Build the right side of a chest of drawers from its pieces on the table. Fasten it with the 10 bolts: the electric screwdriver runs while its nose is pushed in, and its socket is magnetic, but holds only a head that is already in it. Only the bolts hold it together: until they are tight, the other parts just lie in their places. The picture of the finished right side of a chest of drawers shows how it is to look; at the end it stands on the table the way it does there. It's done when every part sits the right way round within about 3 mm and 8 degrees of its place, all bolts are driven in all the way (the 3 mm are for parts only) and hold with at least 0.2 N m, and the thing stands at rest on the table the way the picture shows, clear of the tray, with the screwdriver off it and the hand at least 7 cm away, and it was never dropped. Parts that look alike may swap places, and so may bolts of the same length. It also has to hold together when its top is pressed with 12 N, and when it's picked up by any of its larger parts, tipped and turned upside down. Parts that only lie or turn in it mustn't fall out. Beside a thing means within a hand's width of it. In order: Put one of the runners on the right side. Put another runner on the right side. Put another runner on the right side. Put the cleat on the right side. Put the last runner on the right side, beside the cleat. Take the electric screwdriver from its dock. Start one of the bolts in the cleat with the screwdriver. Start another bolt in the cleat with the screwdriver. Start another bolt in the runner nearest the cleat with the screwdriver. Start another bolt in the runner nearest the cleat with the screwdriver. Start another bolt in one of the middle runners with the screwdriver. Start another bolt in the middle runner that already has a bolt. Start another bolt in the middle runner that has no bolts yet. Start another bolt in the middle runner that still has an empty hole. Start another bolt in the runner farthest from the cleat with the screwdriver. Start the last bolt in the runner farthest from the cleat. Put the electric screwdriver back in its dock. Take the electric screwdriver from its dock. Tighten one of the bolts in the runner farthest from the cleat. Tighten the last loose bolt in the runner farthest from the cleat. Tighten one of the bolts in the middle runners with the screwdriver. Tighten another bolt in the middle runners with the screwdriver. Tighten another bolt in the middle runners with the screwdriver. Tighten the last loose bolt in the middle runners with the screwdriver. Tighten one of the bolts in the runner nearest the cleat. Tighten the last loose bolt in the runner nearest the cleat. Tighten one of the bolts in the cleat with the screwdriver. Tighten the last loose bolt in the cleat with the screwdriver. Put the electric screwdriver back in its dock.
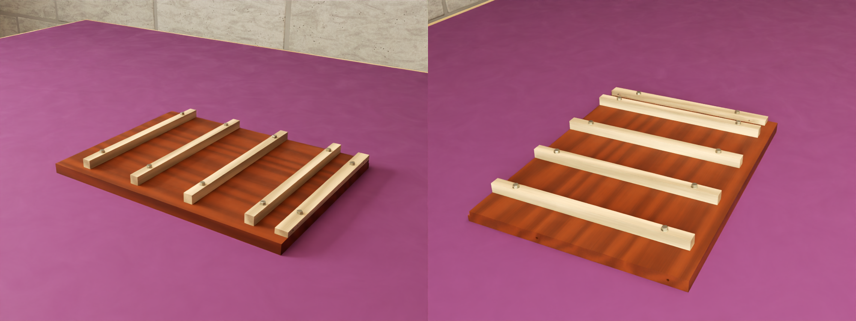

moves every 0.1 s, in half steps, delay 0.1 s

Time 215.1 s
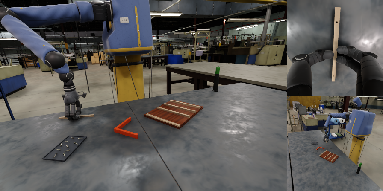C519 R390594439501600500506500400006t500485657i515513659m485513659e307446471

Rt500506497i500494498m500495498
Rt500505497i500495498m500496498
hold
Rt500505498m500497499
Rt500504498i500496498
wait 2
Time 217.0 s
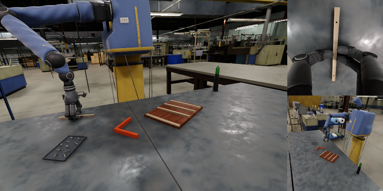C519 R390594439500600501506500400007t500484658i515513659m485514660e307446472

R503482503i500498499
R506474502
R523464500500498500500
R546456495500494500500
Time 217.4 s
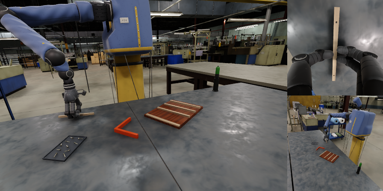C519 R392589439501600500506500400007t500484658i515513659m485514660e306444472

R576460489500484500500e539502452
R595470485502474501500
R605476485502460501500t500502499m500499499
R607476486500448500500
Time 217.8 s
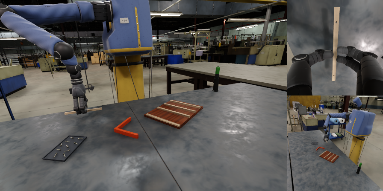C519 R410583436501600501524501403007t500484658i515513659m485514660e317446460

R607480488500440500500e579510429
R608482488500436500500
R607488486500436500500
R605492485500434500500e589508436
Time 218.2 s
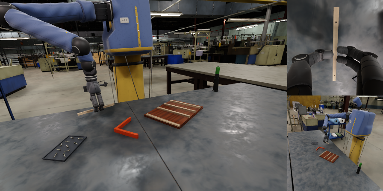C519 R432580433501600501564501423008t500484658i515513659m485515659e335449445

R607494486501434498500
R608494488501436498500
R610494489498436499500e600506447
R613492488498436499500
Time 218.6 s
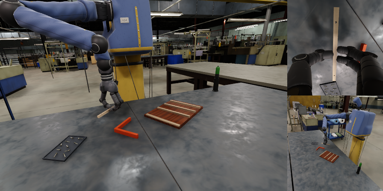C519 R455579429501600502592500461008t500484658i515513659m485515659e356450432

R613494488499436497500
R608496488499436497500e599498461
R607496486499436497500
R605494485499436497500
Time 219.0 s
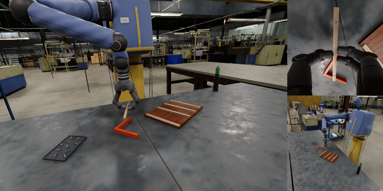C519 R478579426501600502600499508008t500484658i515513659m485515659e378449424

R605498485499434497500
R604502482498436499500e606492477
R607506481498438499500
R606506483499444497500
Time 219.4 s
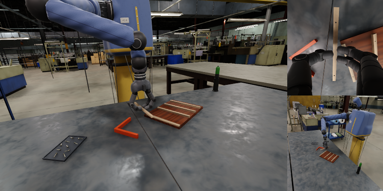C519 R500580422501600503586498552008t500484658i515513659m485515659e401448419

R598506487499456497500
R591506490497468497500e590500499
R577510494496480499500
R564514493498490499500
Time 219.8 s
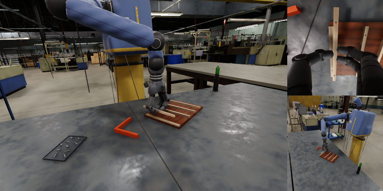C519 R517581420502600502570497571008t500484658i515513659m485515659e416448418

R544522497500496500500
R529524498
R515522501
R504516501
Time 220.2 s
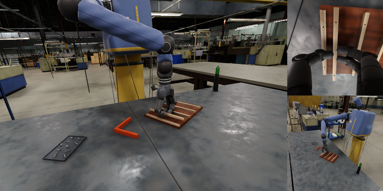C519 R525587419501600503568497573008t500484658i515513659m485515659e427451419

R501506503
hold
R501496503498500499500
R501498503
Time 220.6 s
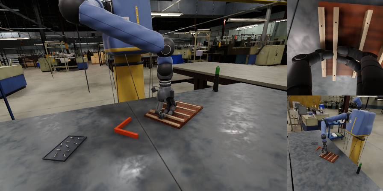C519 R526588419501600502568497573008t500484658i515513659m485515659e428453420

hold
hold
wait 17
Rt500501500
hold
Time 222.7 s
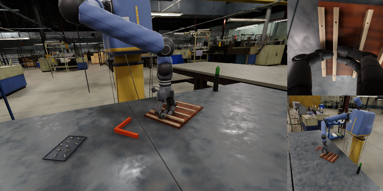C519 R526588419502600502568498573008t500484658i515513659m485515659e428453420

Rt500502499m500498499
hold
hold
Rt500502499
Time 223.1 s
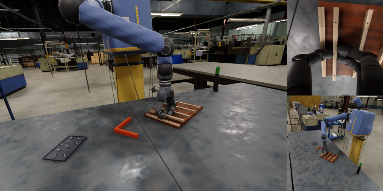C519 R526588419502600502568498573008t500484658i515513659m485515659e428453420

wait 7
R501500504
R501502504
R501502504500502500500
R501502504
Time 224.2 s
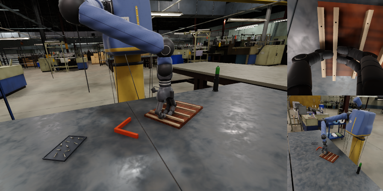C519 R525589419502600502568498573008t500484658i515513659m485515659e428453420

R499504504500502500500
R499504504500502500500
R499504504
R501504503t500502499m500499500
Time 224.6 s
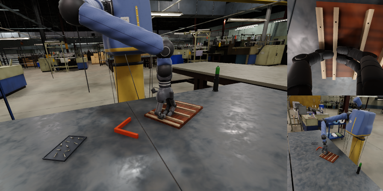C519 R525590419502600502570497572006t500485657i515512659m485514659e427454420

hold
Rt500502500
hold
hold
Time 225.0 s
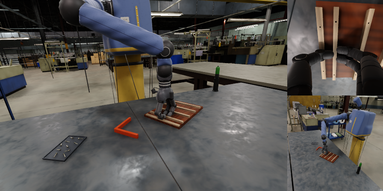C519 R525590419502600502570498572006t500485658i515513659m485514659e428455420

Ri500498500m500498500
hold
R499502502
hold
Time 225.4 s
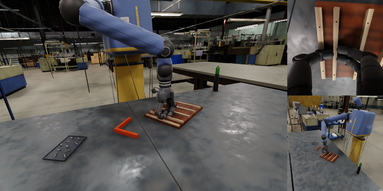C519 R525590419502600502570498572006t500485658i515513659m485514660e428454420

hold
hold
hold
hold
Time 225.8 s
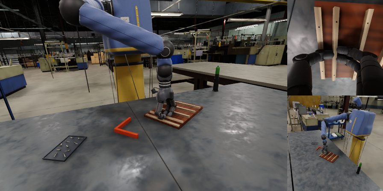C519 R525590419502600502570498572005t500486657i515513659m485514660e428455420

hold
Rm500498499
hold
hold
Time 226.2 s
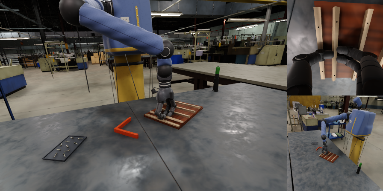C519 R525590419502600502570498572005t500486657i515513659m485514659e428455420

Rt500502500
Ri500498500
hold
hold
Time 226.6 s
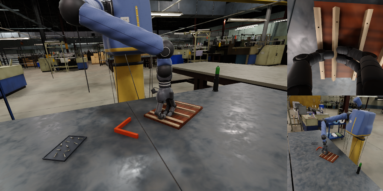C519 R525590419502600502570497572004t500487657i515512659m485513659e428455420

Rm500498500
hold
hold
hold
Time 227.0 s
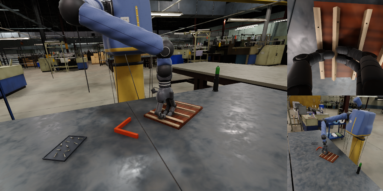C519 R525590419502600502570497572004t500487657i515512659m485513659e428454420

hold
hold
hold
Ri500498500
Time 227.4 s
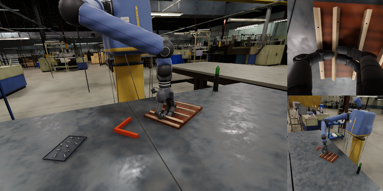C519 R525590419502600502570497572003t500487657i515512659m485513659e427454420

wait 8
Ri500499500
Rt500499500i500501500m500501500
Rt500497500i500502500m500502500
Rt500496500i500504500m500504500
Rt500495501i500505500m500505500
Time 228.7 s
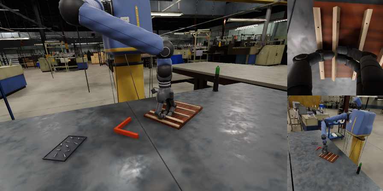C519 R525590419502600502570497572007t500485656i515514659m485515659e428455420

Rt500494502i500506501m500505501
Rt500494502
Rt500495502m500503501
Ri500502500
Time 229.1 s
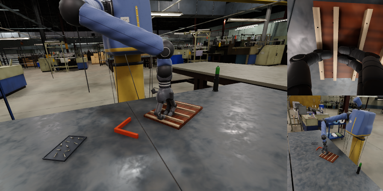C519 R525591419502600502570498572018t500479657i515519660m485519660e428455420

hold
R501498503
hold
R499496502
R499494502t500500501
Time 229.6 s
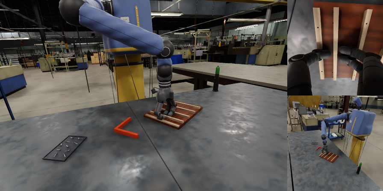C519 R525590419501600502570498572021t500477658i515521660m485520660e428454420

hold
hold
hold
Rt500501500
hold
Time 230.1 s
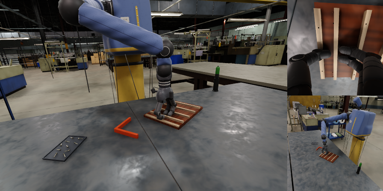C519 R525590419502600502570497572020t500478659i515521660m485520660e427454420

hold
hold
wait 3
Rt500499499
hold
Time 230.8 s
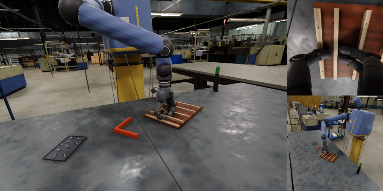C519 R525590419502600502570497572020t500478659i515521660m485520660e427454420

hold
hold
Rt500500501
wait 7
Rt500500501
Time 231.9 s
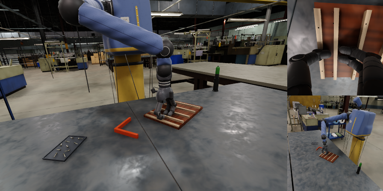C519 R525590419502600502570497572020t500478658i515521660m485520660e427454420

hold
hold
hold
hold
